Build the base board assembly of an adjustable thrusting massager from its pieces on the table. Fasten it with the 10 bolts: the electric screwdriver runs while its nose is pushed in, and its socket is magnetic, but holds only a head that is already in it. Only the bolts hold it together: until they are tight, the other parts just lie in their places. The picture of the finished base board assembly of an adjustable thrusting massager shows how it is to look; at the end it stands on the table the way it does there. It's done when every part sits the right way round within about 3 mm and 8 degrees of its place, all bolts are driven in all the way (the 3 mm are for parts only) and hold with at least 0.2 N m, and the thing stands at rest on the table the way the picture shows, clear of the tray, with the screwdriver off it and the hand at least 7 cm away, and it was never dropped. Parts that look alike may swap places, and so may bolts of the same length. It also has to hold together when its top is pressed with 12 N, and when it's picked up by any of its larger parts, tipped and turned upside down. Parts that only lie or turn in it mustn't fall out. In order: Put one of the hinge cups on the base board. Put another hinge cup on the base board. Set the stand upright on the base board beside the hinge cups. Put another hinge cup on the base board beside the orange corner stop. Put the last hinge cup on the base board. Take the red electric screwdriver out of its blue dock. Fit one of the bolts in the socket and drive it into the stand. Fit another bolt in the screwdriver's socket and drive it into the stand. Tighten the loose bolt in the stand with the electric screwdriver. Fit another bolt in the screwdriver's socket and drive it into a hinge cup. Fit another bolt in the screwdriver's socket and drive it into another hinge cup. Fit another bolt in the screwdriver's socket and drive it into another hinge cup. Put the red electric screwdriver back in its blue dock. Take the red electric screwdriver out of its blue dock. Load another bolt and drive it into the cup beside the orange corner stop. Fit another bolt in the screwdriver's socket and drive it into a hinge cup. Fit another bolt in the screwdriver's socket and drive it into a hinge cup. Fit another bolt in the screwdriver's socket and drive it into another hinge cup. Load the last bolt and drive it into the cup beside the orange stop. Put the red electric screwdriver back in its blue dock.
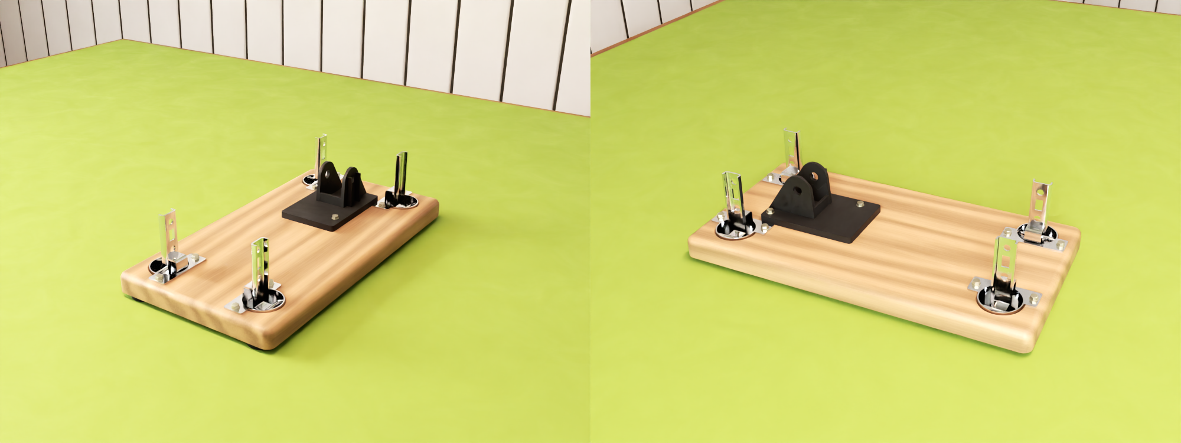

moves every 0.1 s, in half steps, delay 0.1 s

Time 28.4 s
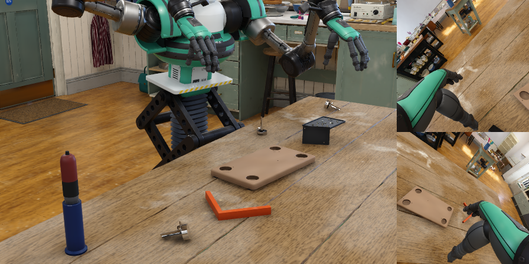C518 R505574628500600500564500424096t515488623i521606624m504606625r487607622l472604602e406530665 L611579650501600500435501576096t515512623i521394624m504394625r487393622l472396602e592591728

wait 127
B496504500
B489511500
B481518500
B474524500
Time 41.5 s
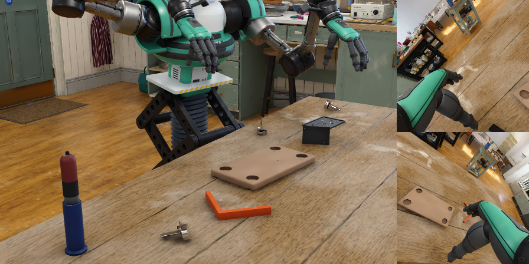C518 R505575630500600501564501424096t515488623i521606624m504606625r487607622l472604602e406530668 L611580651501600500435500576096t515512623i521394624m504394625r487393622l472396602e593591731

B469529500
B465534500
B461537500
L501500502 B459538500
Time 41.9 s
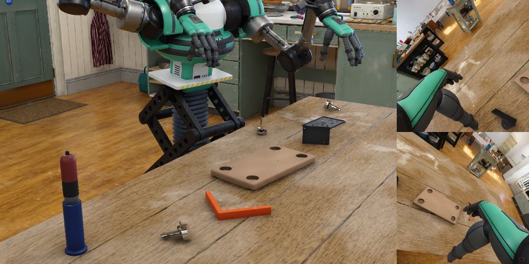C518 R506574648500600500564500424096t515488623i521606624m504606625r487607622l472604602e407530686 L612579670501600500435501576096t515512623i521394624m504394625r487393622l472396602e594591748

B459538500
B461538500
B464535500
B468531500
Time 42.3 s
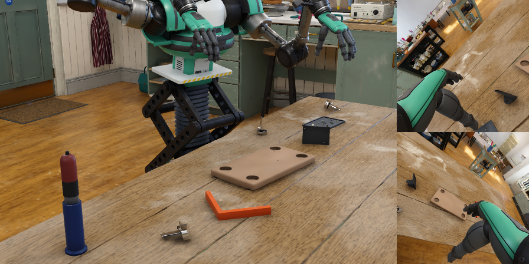C518 R508574672500600500564500424096t515488623i521606624m504606625r487607622l472604602e408530709 L614579694501600500435501576096t515512623i521394624m504394625r487393622l472396602e595591772

B473525500
B479519500
B487512500
B494506500
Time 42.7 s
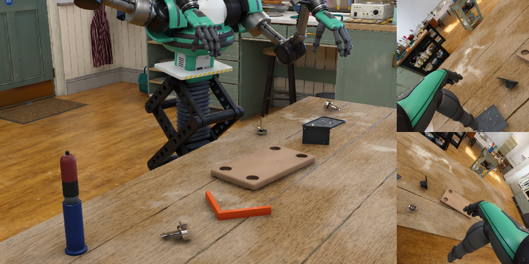C518 R509574689500600500564500424096t515488623i521606624m504606625r487607622l472604602e409530725 L615579710500600499435501576096t515512623i521394624m504394625r487393622l472396602e596591788

hold
hold
hold
hold
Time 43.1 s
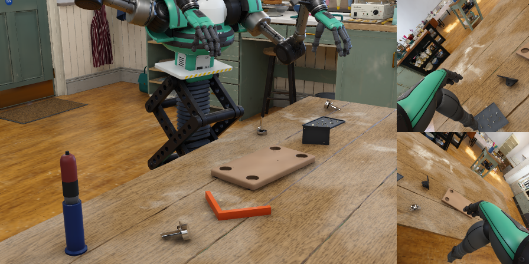C518 R509575690500600500564500424096t515488623i521606624m504606625r487607622l472604602e409530727 L615580711501600500435500576096t515512623i521394624m504394625r487393622l472396602e596591790

hold
hold
hold
hold
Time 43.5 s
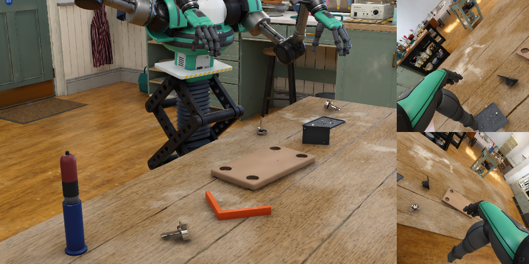C518 R509574690500600500564500424096t515488623i521606624m504606625r487607622l472604602e409530727 L615579712501600500435501576096t515512623i521394624m504394625r487393622l472396602e596591790

hold
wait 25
Li499500500m500505500r500501500
Li497500500m500529496r500518501l500505503
Li496500500m501553477r501547490l503533506
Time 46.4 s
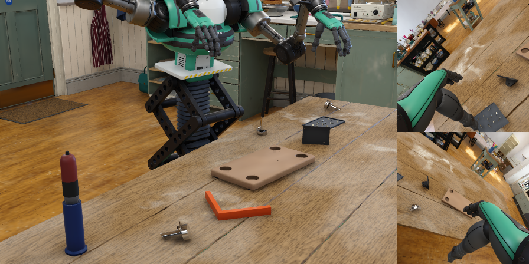C518 R509574690500600500564500424096t515488623i521606624m504606625r487607622l472604602e409530727 L615579711501600500435500576096t515512623i521394624m504395625r487393622l472396602e596591790

Li496500500m502551460r502561461l507560489
Li497500500m502528457r502541450l507555459
Lm501509473r501515460l502526455
Lm500501490r501502482l501504472
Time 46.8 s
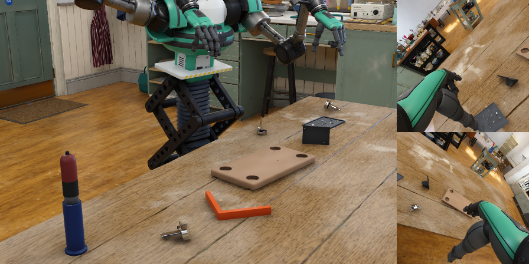C518 R509574690500600500564500424096t515488623i521606624m504606625r487607622l472604602e409530727 L615579711501600500435500576073t515512623i516395624m506455585r489458585l478458589e596591790

Lm500501497l500500493
Lr500500498l501500498
Ll501500498
L502502503500502500500i500501500l500499498
